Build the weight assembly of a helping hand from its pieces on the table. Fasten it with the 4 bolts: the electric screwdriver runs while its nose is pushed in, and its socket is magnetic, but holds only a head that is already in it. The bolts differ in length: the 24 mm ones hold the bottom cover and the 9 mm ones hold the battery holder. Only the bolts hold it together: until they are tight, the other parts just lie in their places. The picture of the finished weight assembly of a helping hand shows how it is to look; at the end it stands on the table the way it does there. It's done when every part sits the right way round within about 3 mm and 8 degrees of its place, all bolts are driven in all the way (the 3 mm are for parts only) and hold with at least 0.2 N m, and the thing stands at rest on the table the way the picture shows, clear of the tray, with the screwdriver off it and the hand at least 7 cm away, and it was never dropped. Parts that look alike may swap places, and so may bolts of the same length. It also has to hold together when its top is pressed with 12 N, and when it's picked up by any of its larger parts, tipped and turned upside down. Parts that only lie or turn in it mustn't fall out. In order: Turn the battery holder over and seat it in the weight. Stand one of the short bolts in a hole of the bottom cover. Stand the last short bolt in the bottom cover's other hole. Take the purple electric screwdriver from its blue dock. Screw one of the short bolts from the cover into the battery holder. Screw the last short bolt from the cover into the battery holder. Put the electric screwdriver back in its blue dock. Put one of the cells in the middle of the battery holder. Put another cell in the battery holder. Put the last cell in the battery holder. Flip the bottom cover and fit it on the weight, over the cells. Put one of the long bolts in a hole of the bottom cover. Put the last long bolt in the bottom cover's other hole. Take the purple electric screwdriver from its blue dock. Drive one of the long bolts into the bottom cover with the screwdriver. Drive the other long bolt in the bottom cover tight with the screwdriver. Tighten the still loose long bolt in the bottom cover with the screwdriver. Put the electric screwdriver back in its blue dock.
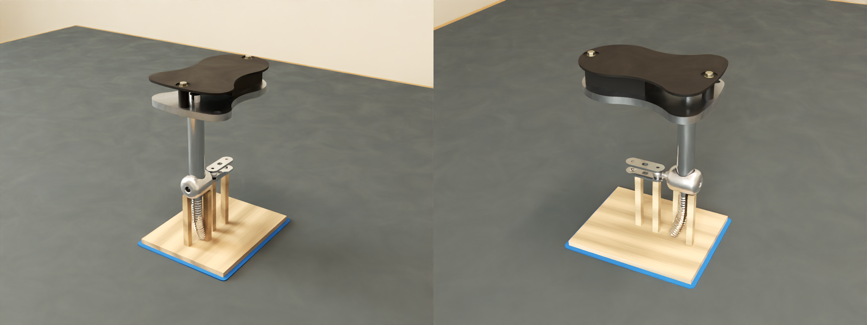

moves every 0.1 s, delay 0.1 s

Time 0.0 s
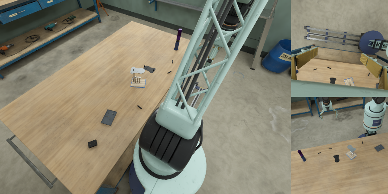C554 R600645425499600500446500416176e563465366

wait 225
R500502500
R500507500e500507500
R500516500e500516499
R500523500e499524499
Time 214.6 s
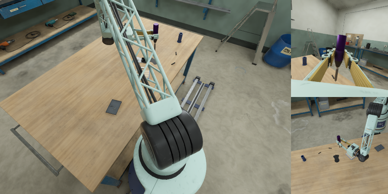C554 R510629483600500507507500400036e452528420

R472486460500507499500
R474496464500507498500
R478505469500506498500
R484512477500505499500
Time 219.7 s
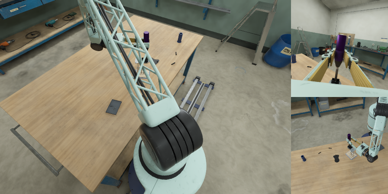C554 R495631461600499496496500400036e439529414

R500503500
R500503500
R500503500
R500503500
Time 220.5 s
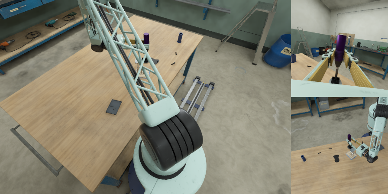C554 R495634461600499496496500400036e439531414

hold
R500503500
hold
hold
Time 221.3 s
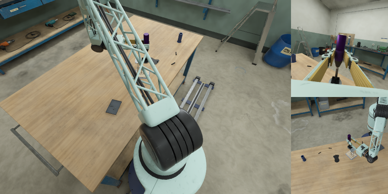C554 R495634461600499496496500400036e439531415

hold
hold
R500503500
hold
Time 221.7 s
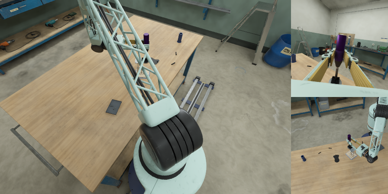C554 R495634461600499496496500400036e439531415

hold
hold
hold
hold
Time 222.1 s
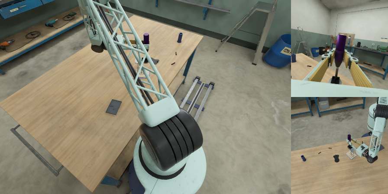C554 R495634461600499496496500400036e439532415

R500503500
hold
hold
hold
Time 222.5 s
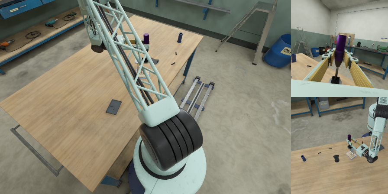C554 R495634461600499496497500400036e439532415

hold
hold
hold
hold
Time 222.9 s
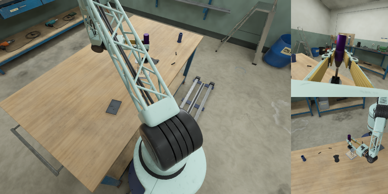C554 R495634461600499496496500400036e439532415

hold
hold
R500503500
hold
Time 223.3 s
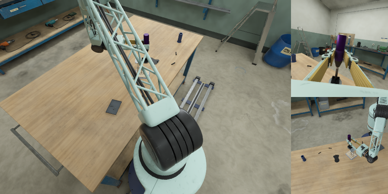C554 R495635461600499497497500400036e439532415

hold
hold
R500503500
hold
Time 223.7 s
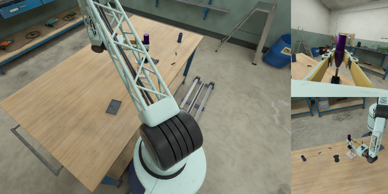C554 R495635461600499497497500400036e439532415

hold
hold
R500503500
hold
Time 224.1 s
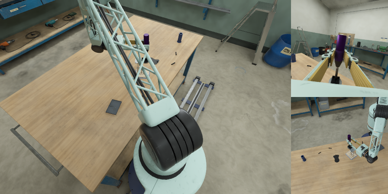C554 R495635461600499496496500400036e439532415

hold
hold
R500504500
hold
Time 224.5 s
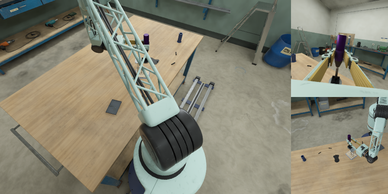C554 R495635461600499496496500400036e439532415

hold
R500503500
hold
hold
R500504500
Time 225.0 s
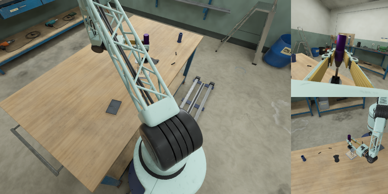C554 R495635461600499496496501400036e439532415

hold
R500503500
hold
hold
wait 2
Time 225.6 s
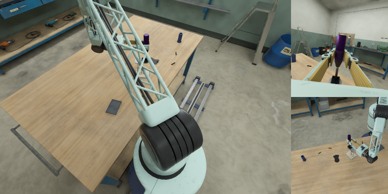C554 R495635461600499496496501400036e439532415

hold
hold
hold
hold
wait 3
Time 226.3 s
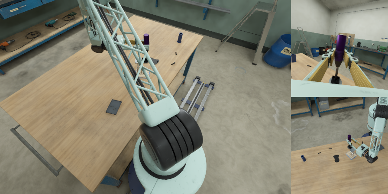C554 R495635461600499496496501400036e439532415

hold
hold
hold
hold
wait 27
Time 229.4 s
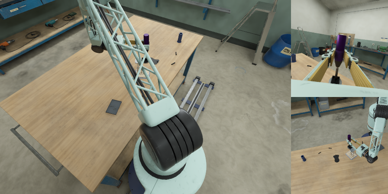C554 R495635461600499496496501400036e439532415

hold
hold
hold
hold
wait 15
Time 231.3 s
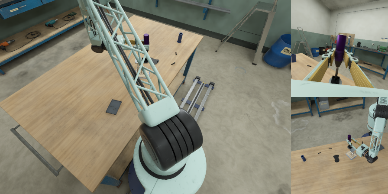C554 R495635461600499496496501400036e439532415

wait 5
R500502500
R500500500
R500496500
R501492501500499500500
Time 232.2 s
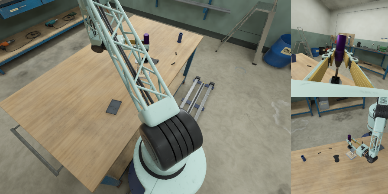C554 R495634461600499496496500400036e439532415

R504485505500498500500
R508478510500497500500
R515476519502495500500
R520479527501493499500
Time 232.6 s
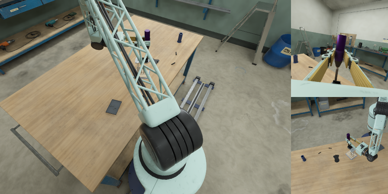C554 R497628463600500500500500400036e441527413

R525483534500491499500
R528487539500489499500
R531491542500488499500
R531495542500488500500
